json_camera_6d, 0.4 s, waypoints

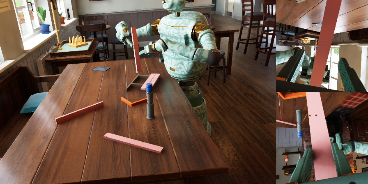R -24 -326 1717, 46 72 -52, 84 -16 53, 34. L 48 -259 1636, -52 12 85, -84 14 -53, 62. Base. Camera 683, -6 -92 -39
{"right": {"position": [-0.024, -0.326, 1.717], "rotation": [-0.298, 0.677, 0.673, 0.836, -0.156, 0.526], "gripper": 0.034}, "left": {"position": [0.048, -0.259, 1.636], "rotation": [0.183, 0.983, -0.027, -0.837, 0.141, -0.528], "gripper": 0.062}, "base": [0.000, 0.000, 0.000]}

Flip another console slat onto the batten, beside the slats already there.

{"right": {"position": [-0.005, -0.327, 1.706], "rotation": [-0.240, 0.763, 0.600, 0.843, -0.143, 0.519], "gripper": 0.001}, "left": {"position": [0.048, -0.259, 1.636], "rotation": [0.183, 0.983, -0.027, -0.837, 0.141, -0.529], "gripper": 0.062}, "base": [0.000, 0.000, 0.000]}
